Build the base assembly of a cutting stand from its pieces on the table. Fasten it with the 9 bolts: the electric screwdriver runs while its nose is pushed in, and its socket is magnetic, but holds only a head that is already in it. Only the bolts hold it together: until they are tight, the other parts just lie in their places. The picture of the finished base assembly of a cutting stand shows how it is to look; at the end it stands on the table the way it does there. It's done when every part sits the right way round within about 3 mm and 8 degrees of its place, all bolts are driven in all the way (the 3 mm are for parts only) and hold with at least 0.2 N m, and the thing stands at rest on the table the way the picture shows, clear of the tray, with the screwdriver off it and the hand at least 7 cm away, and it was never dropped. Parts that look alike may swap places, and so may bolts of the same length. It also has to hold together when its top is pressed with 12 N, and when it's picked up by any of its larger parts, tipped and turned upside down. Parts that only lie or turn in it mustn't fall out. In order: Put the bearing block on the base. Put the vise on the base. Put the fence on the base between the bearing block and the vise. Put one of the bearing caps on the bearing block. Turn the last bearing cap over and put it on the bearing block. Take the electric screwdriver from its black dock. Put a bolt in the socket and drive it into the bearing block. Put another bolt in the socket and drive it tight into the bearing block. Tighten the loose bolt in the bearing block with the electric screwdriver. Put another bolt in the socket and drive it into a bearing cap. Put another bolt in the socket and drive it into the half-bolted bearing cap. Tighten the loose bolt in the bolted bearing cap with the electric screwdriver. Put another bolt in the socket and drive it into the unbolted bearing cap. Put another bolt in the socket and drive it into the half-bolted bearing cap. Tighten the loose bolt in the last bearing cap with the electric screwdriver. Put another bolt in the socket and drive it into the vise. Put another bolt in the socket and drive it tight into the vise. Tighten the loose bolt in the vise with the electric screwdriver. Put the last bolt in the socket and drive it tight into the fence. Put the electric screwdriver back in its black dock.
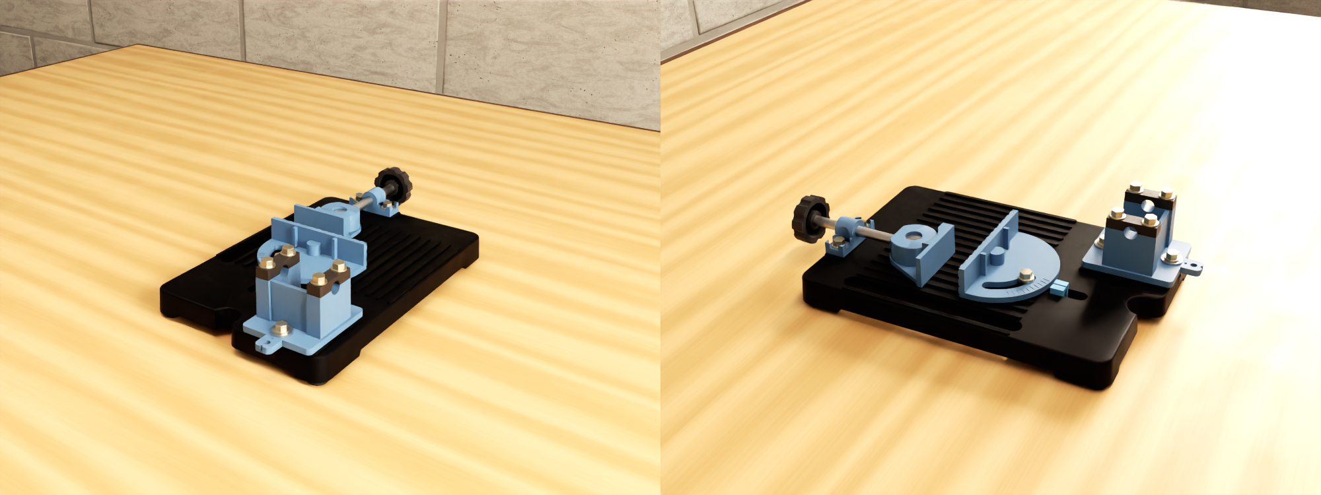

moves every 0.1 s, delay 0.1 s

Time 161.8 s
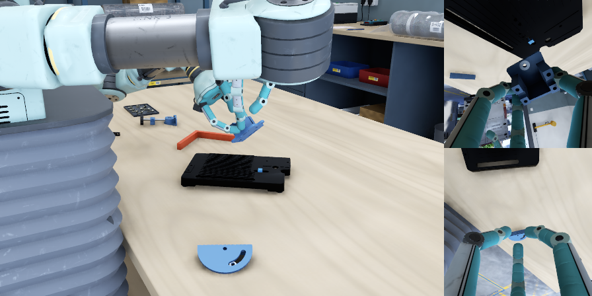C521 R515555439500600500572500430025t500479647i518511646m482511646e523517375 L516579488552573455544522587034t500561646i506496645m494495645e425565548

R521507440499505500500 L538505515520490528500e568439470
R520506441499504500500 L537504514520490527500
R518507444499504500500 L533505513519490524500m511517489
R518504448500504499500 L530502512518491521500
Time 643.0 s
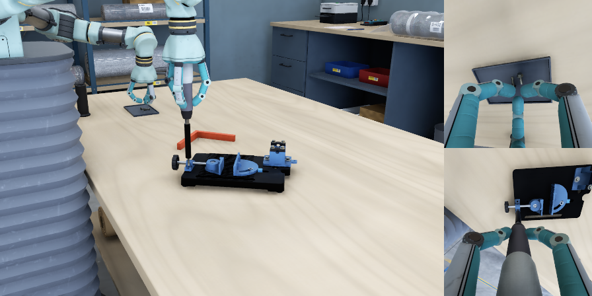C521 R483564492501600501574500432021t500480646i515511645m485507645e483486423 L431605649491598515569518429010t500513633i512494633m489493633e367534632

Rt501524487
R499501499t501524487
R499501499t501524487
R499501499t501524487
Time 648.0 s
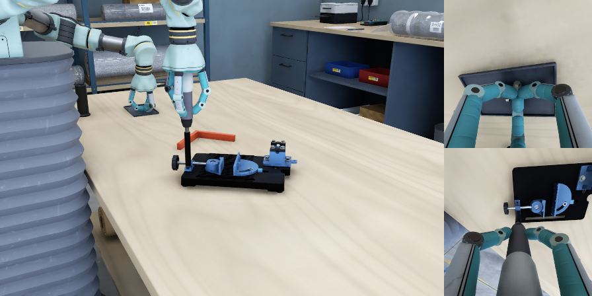C521 R484569492501600501574500432021t500480645i515511645m485507645e483489424 L430613649491598515570517430000t500508632i507495632m494496631e367538631

R499499499t501524487
Rt501524487
Rt501524487
Rt501524487 Li491508492
Rt501524487
Rt501524487
Rt501524487 Lm507505495
Rt501524487
Rt501524487
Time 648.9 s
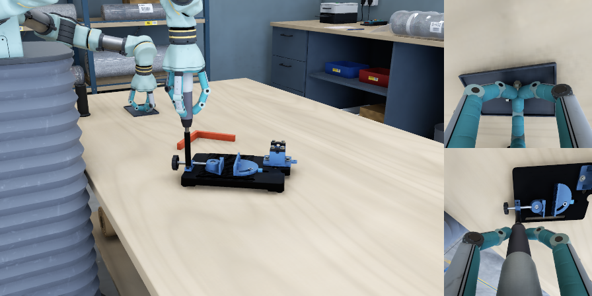C521 R483569492501600501574500432021t500480646i515511645m485507645e483489424 L430613649491598515570517430000t500508632i507495632m494497631e367538631

Rt501524487
Rt501524487 Li492508491
Rt501524487
Rt501524487 Li492509491
Rt501524487
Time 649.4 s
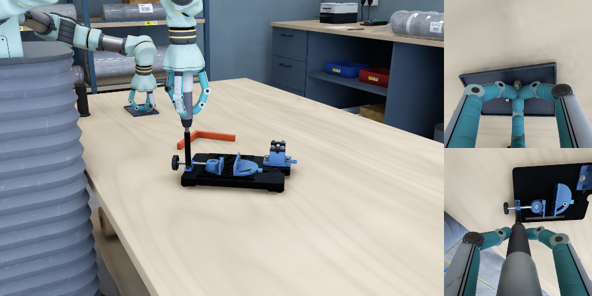C521 R483569492501600501574500432021t500480646i515511645m485507645e483489424 L430613649491598515570517430000t500508632i508495632m494497631e367538631

Rt501524487
Rt501524487m527486482 Lt500492494m506504496
R499501500t501524487 L499495499
R499502500t501524487 L499491499
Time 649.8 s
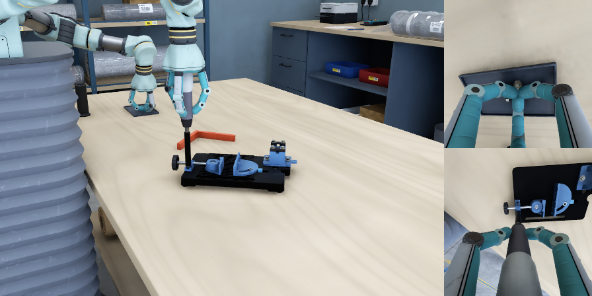C521 R483569492501600501574500432021t500480646i515511645m485507645e483489424 L430613649491598515570517430000t500509632i508495632m494497631e367538631

R499504499t501524487 L500486499
R499505499t501524487 L500482499
Rt501524487 L500472499
R500504499t501524487i470478476 L500462499i492509491
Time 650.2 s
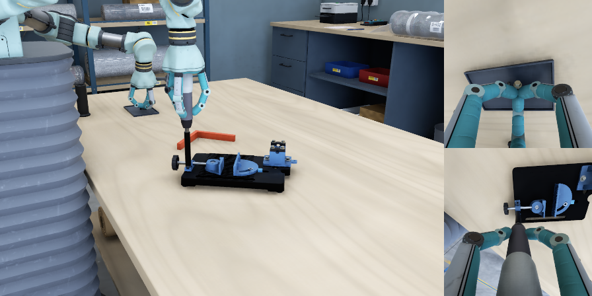C521 R483570492501600500574500432021t500481645i515511645m485507645e484490424 L430609649492598515569517430000t500509632i508495632m494497631e367536632

Rt501524487 L500456497499500499500
Rt501524487 L500456493498500498500
Rt501524487 L501464483495500495500m505504497
Rt501524487 L504475471491500492500i492510491
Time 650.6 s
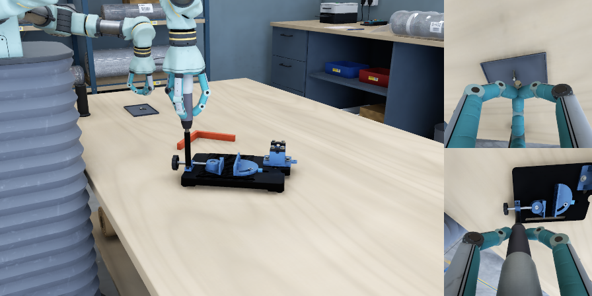C521 R484570492501600500574500432021t500480646i515511645m485507645e484490424 L431595649493599514570515430000t500509632i508495632m495497631e365529634

Rt501524487 L506486457487500489500m505503497
Rt501524487 L508493447484501486500e483517498
Rt501524487 L508497442483501484500
Rt501524487 L508498440482500483500
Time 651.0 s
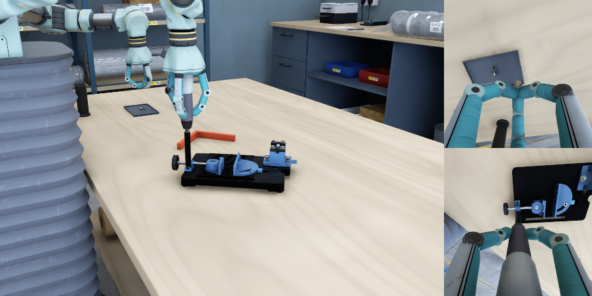C521 R484570492501600500574500432021t500481646i515511645m485507645e484490424 L433588635506600501570497429000t500509632i508496632m495497632e359529635

Rt501524487 L509498439481500483500
Rt501524487 L509498439481500483500t500492493
Rt501524487 L508498439481500483500i491510490
Rt501524487 L507499439481500483500
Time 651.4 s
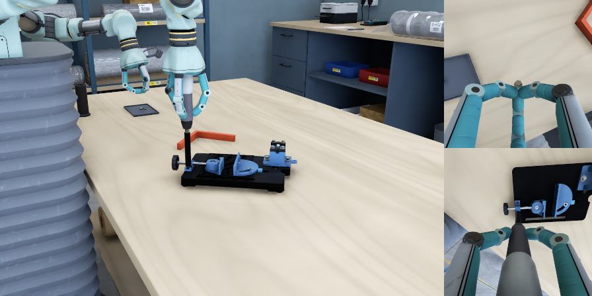C521 R484570492501600500574500432021t500481646i515511645m485507645e484490424 L437588612526594479566466433000t500509632i508496632m495497632e352538633

Rt501524487 L508499439480500483500m504503498e484535483
Rt501524487 L508498441481500483500
Rt501524487 L507498448483500485500t500491493
Rt501524487 L506498457486500488500m504502498
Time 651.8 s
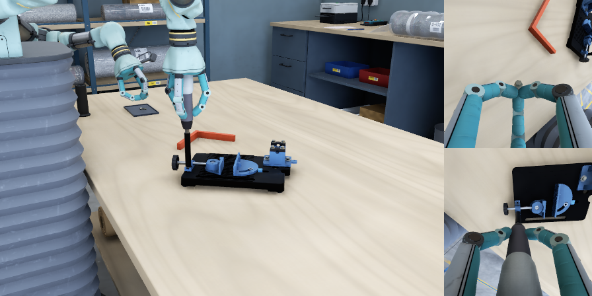C521 R484570492501600500574500432021t500480646i515511645m485507645e484490424 L441588590544579458556439444000t500509632i508496632m495497632e346549628

Rt501524487 L504498471491501492500
Rt501524487 L502499482495501495500
Rt501524487 L501499492
Rt501524487 L500499496499500499500m503502498
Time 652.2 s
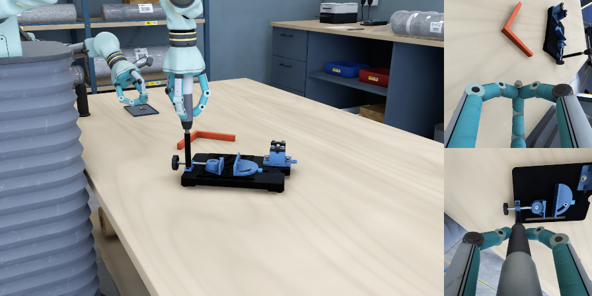C521 R484570492501600500574500432021t500480646i515511645m485507645e484490424 L443587578553567448548426453000t500509632i508496632m495497632e343557623

Rt501524487
Rt501524487 L499499499
Rt501524487 Lm503502499
Rt501524487
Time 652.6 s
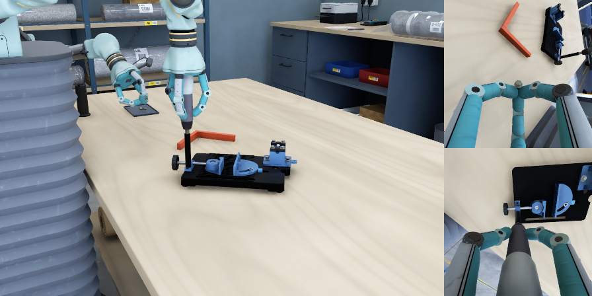C521 R484570492501600500574500432021t500480646i515511645m485507645e484490424 L443587577553566447547425453000t500509632i508496632m495497632e343557623

Rt501524487m527487482
Rt501524487
Rt501524487
Rt501524487
Rt501524487
Rt501524487 Lm502502499
Rt501524487
R499499499t502524487
R499495499t502524487 Lt500492494i492509491m509504492
R499490499t502524487
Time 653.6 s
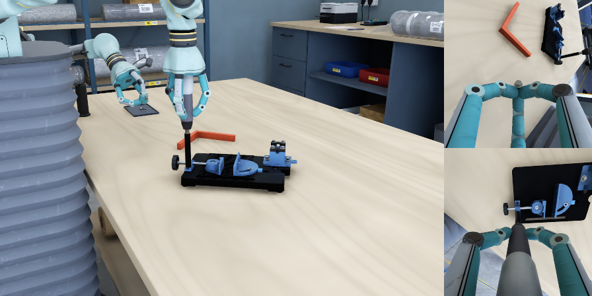C521 R484570492501600500574500432021t500480646i515511645m485507645e484490424 L443587577553566447547425453000t500509632i508496632m494497632e343557623

R499485499t502524486i470477475 Lm506503495
R499478499t502524486 Lm508504493
R498475499t502524486
R498474500t502524487i471478476
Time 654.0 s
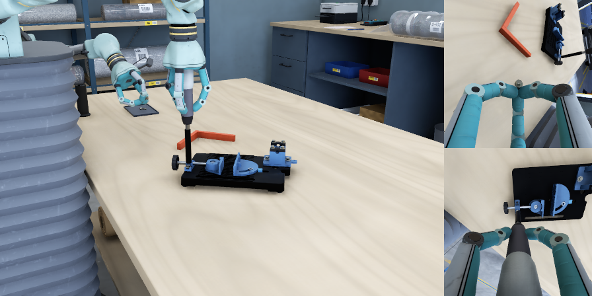C521 R484566492501600501574500432021t500480646i515511645m485507645e483488423 L443587577553566447547425453000t500509632i508496632m495497631e343557623

R499472502501500500500t502524487
R497473507501500501500t502524486
R494478516503500503500t502524486i470478475
R489482527504500505500t502524486
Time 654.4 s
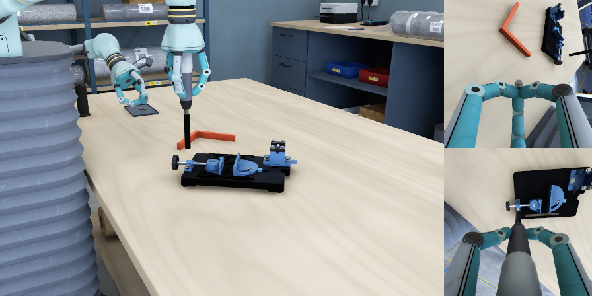C521 R483557493501600502574501432021t500480646i515511645m485507645e482483423 L443587577553566447547425453000t500509632i508496632m495497631e343557623

R485483539507501507500t502524486
R482481548508500508500t502524486e507498532
R480481553509500509500t502524486
R479481555510500509500t502524487 Li491508491
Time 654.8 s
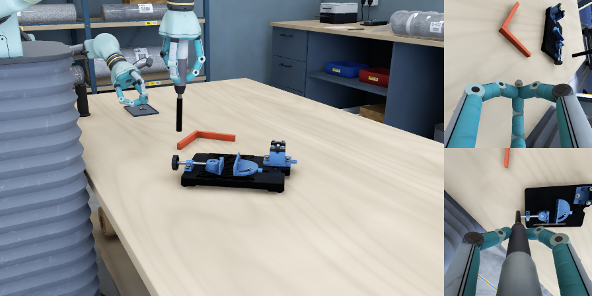C521 R479551506493599509573511433021t500480645i515511645m485507645e484482431 L443587577553566447547425453000t500509632i508496632m495497631e343557623

R479480555510500510500t502524487
R479479555510500510500t502524487i471478476
R479479555510500510500t502524487
R480481551510500509500t502524487
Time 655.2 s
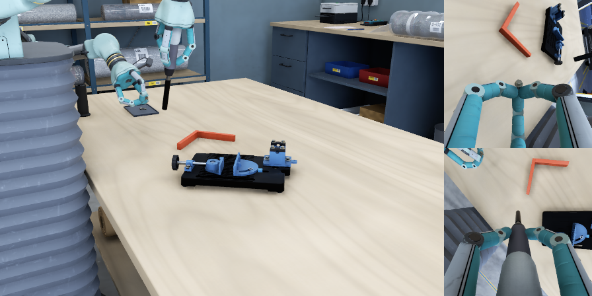C521 R471545526481596520571527435021t500480646i515511645m485508645e486483444 L443587577553566447547425453000t500509632i508496632m495497631e343557623

R483483544508501507500t502524486
R487487532506501506500t502524487
R492490520504500503500t502524487
R496494509503500502500t502524487
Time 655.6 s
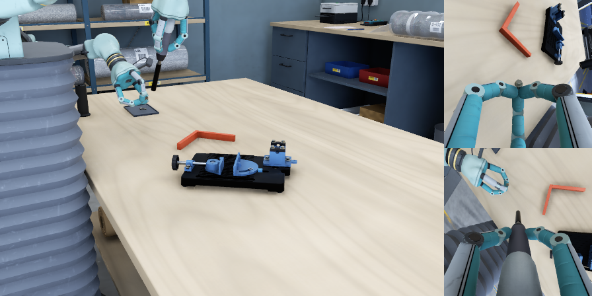C521 R465539544472591529567540438021t500481646i515511645m485508645e487485456 L443587577553566447547425453000t500509632i508496632m495497631e343557623

Rt502524487
Rt502524487
Rt502524487
Rt502524487
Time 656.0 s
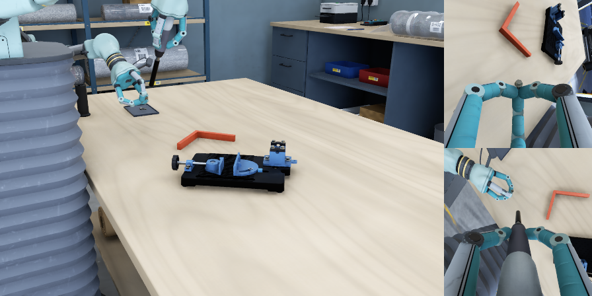C521 R464538547470590531566543439021t500481646i515511645m485508645e487486457 L443587577553566447547425453000t500509632i508496632m495497631e343557623

Rt502524487
Rt502524487
Rt502524487
Rt502524487
Rt502524487m526487483
Rt502524487
Rt502524487
Rt502524487
Rt502524487
Rt502524487
Rt502524487
Rt502524487
Rt502524487
Rt502524487
Rt502524487
Rt502524487
Rt502524487
Rt502524487
R498498500500501500500t502524487 L499499499501501499500
R497499503499503501500t502524487 L499499499503504497500
R493502512497507502500t502524487 L499499499509511491500
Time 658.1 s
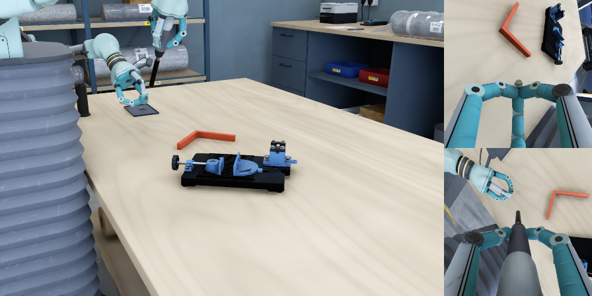C521 R464538547470590531565543438021t500481646i515511645m485508645e487486458 L443587577553566447545425452000t500509632i508496632m495497631e343557623

R489505521495513504500t502524487 L500498499515519484500
R486507529493517506500t502524487 L500499499522528477500
R484508533493519506500t502524487 L499499500527534473500
R486507529494517505500t502524487e493501534 L499499500528534472500
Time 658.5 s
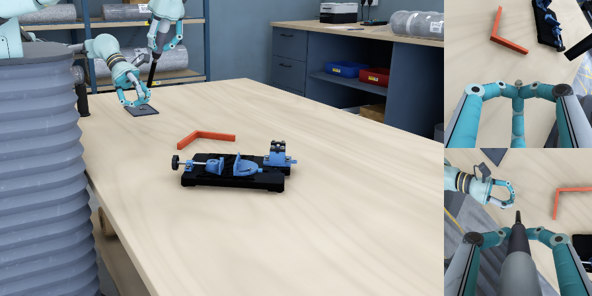C521 R460540555470591530552542426021t500481646i515511645m485508645e486486465 L443587577553566447515431430000t500509632i508496632m495497631e343556624

R489505520496512504500t502524487 L499498499525530475500
R493504511498507502500t502524487 L499498498518522482500
R495505504t502524487 L500498498511513489500
R497505501t502524487 L500499498505506495500
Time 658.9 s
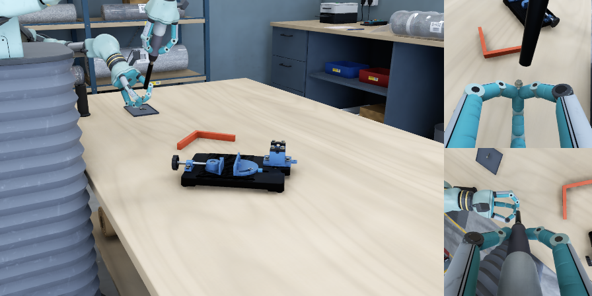C521 R457543563470591529539540417021t500481646i515511645m485508645e484487475 L443587577554565447471455416000t500509632i508496632m495497631e343552627

R498504500t502524487 L500499499502502498500
R498502500t502524487
R498502500t502524487
R498501500t502524487
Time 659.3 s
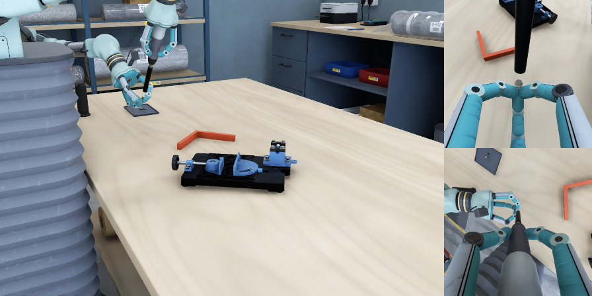C521 R456545564470591529539540417021t500481646i515511645m485508645e484488476 L443587577554565447467458415000t500509632i508496632m495497631e343552627

R498501499t502524487
Rt502524487
Rt502524487
Rt502524487
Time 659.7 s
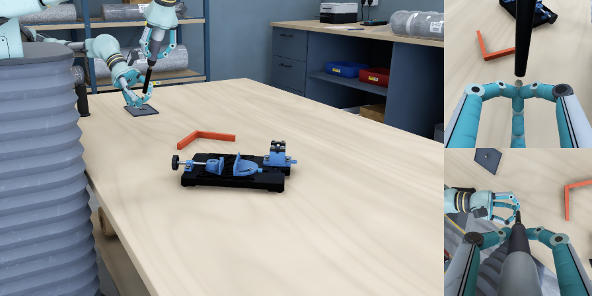C521 R455546564471591530539540417021t500481646i515511645m485508645e484489476 L443587577554565447467458415000t500509632i508496632m495497631e343552627

Rt502524487
Rt502524487 Li491507491
Rt502524487
Rt502524487m525487483
Rt502524487
Rt502524487
Rt502524486i470478475
Rt502524486
Rt502524487
Rt502524487
Rt502524487
Rt502524486
Rt502524486
Rt502524486
Rt502524486
Rt502524487
Rt502524487
Rt502524487
R499499499500501500500t502524487
R498501500t502524487
R497503501t502524487
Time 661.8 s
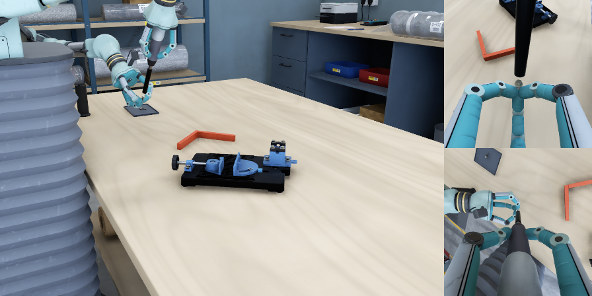C521 R455546564471591530539540417021t500481646i515511645m485507645e484489476 L443587577554565447467458415000t500509632i508496632m495497631e343552627

R497504501t502524487
R498503500500501500500t502524487 L499498499
R498502500t502524487
R498501499t502524487
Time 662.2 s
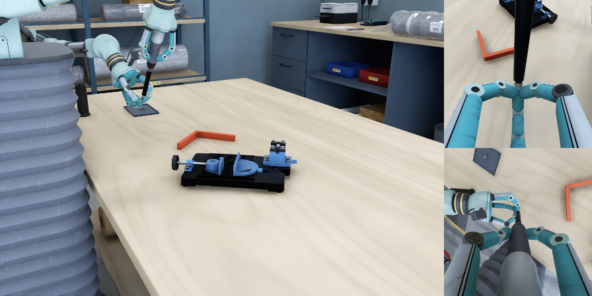C521 R455548565471591530538539416021t500481646i515511645m485507645e484490477 L443587577554565447467458415000t500509632i508496632m495497631e343552627

R498500499t502524487 L499498498
R499500499500498500500t502524487
R499499499501496499500t502524487
R499499499501498499500t502524487
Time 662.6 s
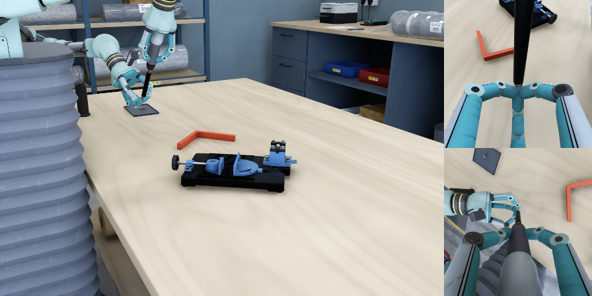C521 R455549565470591529539540417021t500481646i515511645m485507645e484491478 L443587577554565447467458415000t500509632i508496632m495497631e343551627

R499499499499504501500t502524487
Rt502524487 Lm506504495
R498499498500499500500t502524487 Lm508505493
R498499498t502524487 Lm506504495
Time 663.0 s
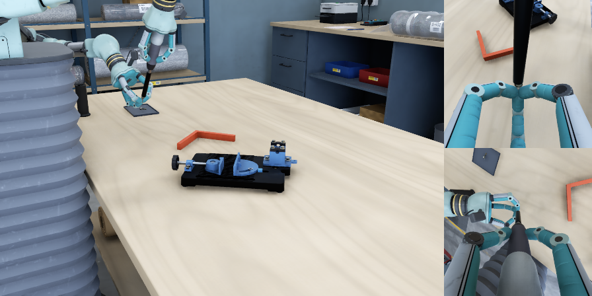C521 R455549565471591529537539416021t500481645i515511645m485507645e484491478 L443587577554565447467458415000t500509632i508496632m495497631e343551627

R499499498500501500500t502524487i471478476
R500500499499504501500t502524487
R500499499501499499500t502524487i470477475 Lm508505493
R500498499502495498500t502524487
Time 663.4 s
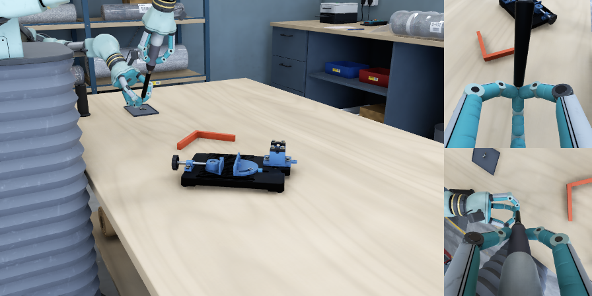C521 R454550565470591529536539415021t500481645i515511645m485507645e484491478 L443587577554565447467458415000t500509632i508496632m495497631e343551627

R499498499501498499500t502524487
R499498499499502501500t502524486
Rt502524487
Rt502524487i471478476
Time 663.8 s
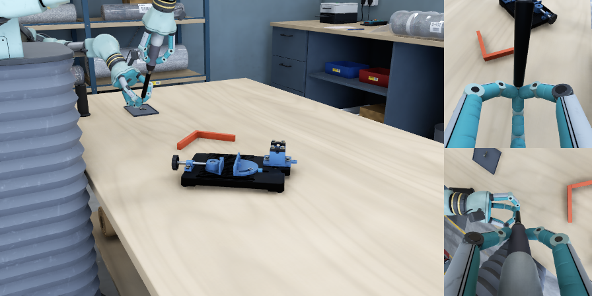C521 R454550565470591529538539416021t500481645i515511645m485507645e484491478 L443587577554565447467458415000t500509632i508496632m495497631e343551627

Rt502524487
Rt502524487
Rt502524487i470477475
Rt502524487
Rt502524487m525487484
Rt502524487i471478476
Rt502524487
Rt502524487
Rt502524487i470477475
Rt502524487
Rt502524487
Rt502524487
Rt502524487
Rt502524487
Rt502524487i471477476
Rt502524487
Rt502524487
Rt502524487i470477475 L500499498i491506493m507504494
Rt502524487 Lt500497498i496503497m503502498
Rt502524487m525488484 Lt500501500i501500500m499500500
Rt502524487i471478476 Lt500502500i502499500m498499500
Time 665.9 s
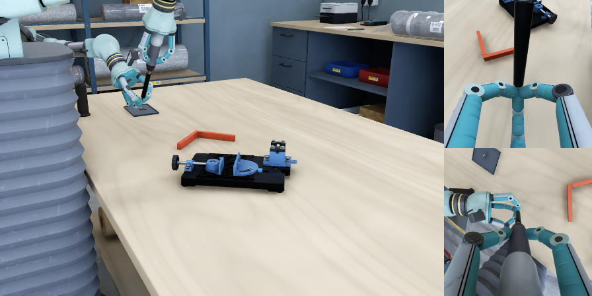C521 R454550565470591529538539416021t500481646i515511645m485507645e484491478 L443587577554565447467458415000t500509632i508496632m495497631e343552627

Rt502524487 Lt500503500i503499500m497498500
Rt502524487 Lt500504500i504498500m497498500
Rt502524487i470477475 Lt500505500i505497500m494496500
Rt502524487 Lt500504500i503497500m494496501
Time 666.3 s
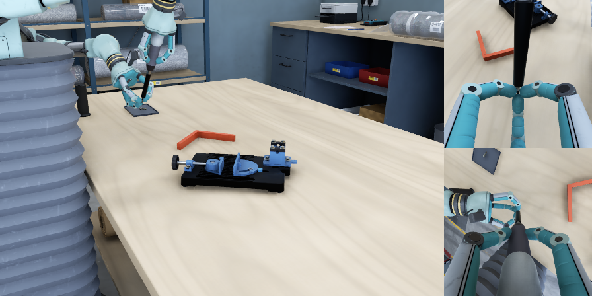C521 R454550566470591529538539416021t500481645i515511645m485508645e484491479 L443587577554565447467458415007t500513632i512494632m492495631e343552627

Rt502524487
Rt502524487i471478476
Rt502524487 Lt500501501
R500495497t502524487 Lm499500501
R502491496t502524487i470477475
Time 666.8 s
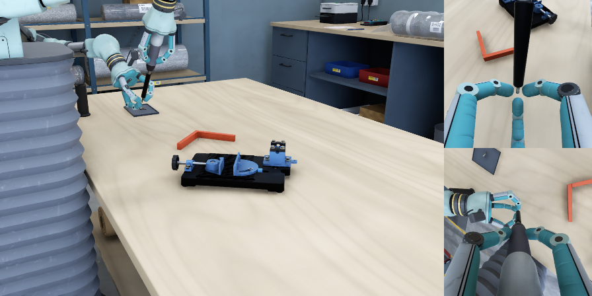C521 R454550565470591529538539416021t500481645i515511645m485508645e484491478 L443587577554565447467458415016t500516632i514492632m487492632e343552627

R504485493t502524487 L499498500
R506482490500500499500t502524487 L498497500t500498500i499501501m501501500
R509485482499498498500t502524487i471478476 L493492504t500498499i499501500m502501499
R512492474498497496500t502524487 L488486508t500495497i495503497m506503496
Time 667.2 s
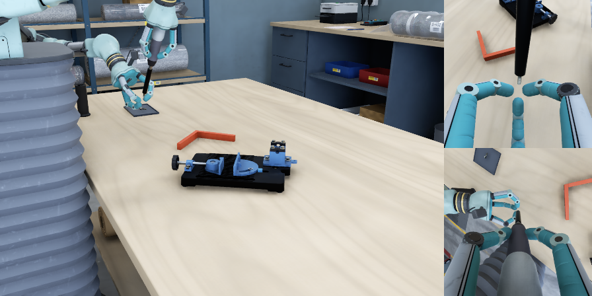C521 R456546563471591529538539416021t500481646i515511645m485508645e484489477 L443587577554565447467458415015t500516633i514492633m486492633e343551627

R516498462497495493500t502524487 L486484513499498502500t500493496i491505494m510505494
R519502452496493491500t502524487i470477475 L488486514497495506500t500492495i490506493m510506493
R523504444495491490500t502524487 L492492518492487513500t500502502i502499503m497499503
R525505440494490490500t502524487i471477476 L495497521488478521500
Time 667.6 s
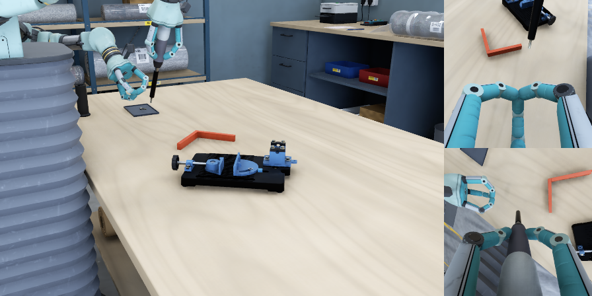C521 R462546550477594524547532418021t500481646i515511645m485508645e485485467 L438582582553566447472455415000t500509629i507497628m494497628e339546629

R526505440493490490500t502524487 L497501526484469529500m495497504
R526505440493490489500t502524487 L497501530482462534500
R526504440492491490500t502524487e496486461 L497502533482458535500i501499500
R526504440492491490500t502524487 L498502533482455535500
